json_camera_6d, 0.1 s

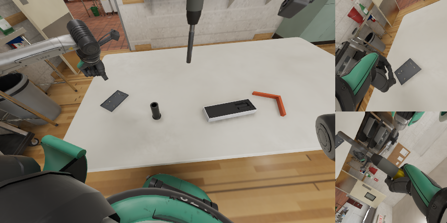R 9 -263 179, -58 -57 59, -80 54 -25, 0, tips 35 64 103, 19 35 71, 6 34 71, -9 31 66, -22 30 63. L -293 -149 512, 4 59 81, 77 50 -40, 0, tips 18 -39 102, 20 -51 102, 6 -44 71, -10 -40 63, -21 -39 56. Base. Head 20 46. Camera 501, -5 -58 -81
{"right": {"position": [0.009, -0.263, 0.179], "rotation": [0.174, 0.615, 0.769, -0.799, 0.545, -0.255], "gripper": 0.000, "thumb": [0.035, 0.064, 0.103], "index": [0.019, 0.035, 0.071], "middle": [0.006, 0.034, 0.071], "ring": [-0.009, 0.031, 0.066], "little": [-0.022, 0.030, 0.063]}, "left": {"position": [-0.293, -0.149, 0.512], "rotation": [0.634, -0.639, 0.436, 0.772, 0.496, -0.397], "gripper": 0.000, "thumb": [0.018, -0.039, 0.102], "index": [0.020, -0.051, 0.102], "middle": [0.006, -0.044, 0.071], "ring": [-0.010, -0.040, 0.063], "little": [-0.021, -0.039, 0.056]}, "base": [0.000, 0.000, 0.000], "head": [0.347, 0.803]}

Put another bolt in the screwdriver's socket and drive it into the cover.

{"right": {"position": [0.009, -0.263, 0.179], "rotation": [0.177, 0.618, 0.766, -0.798, 0.546, -0.255], "gripper": 0.000, "thumb": [0.032, 0.072, 0.098], "index": [0.021, 0.045, 0.058], "middle": [0.005, 0.045, 0.058], "ring": [-0.010, 0.042, 0.051], "little": [-0.022, 0.038, 0.044]}, "left": {"position": [-0.297, -0.143, 0.533], "rotation": [0.491, -0.711, 0.503, 0.871, 0.381, -0.311], "gripper": 0.004, "thumb": [0.018, -0.033, 0.106], "index": [0.018, -0.060, 0.108], "middle": [0.006, -0.044, 0.074], "ring": [-0.010, -0.040, 0.066], "little": [-0.021, -0.039, 0.059]}, "base": [0.000, 0.000, 0.000], "head": [0.347, 0.803]}
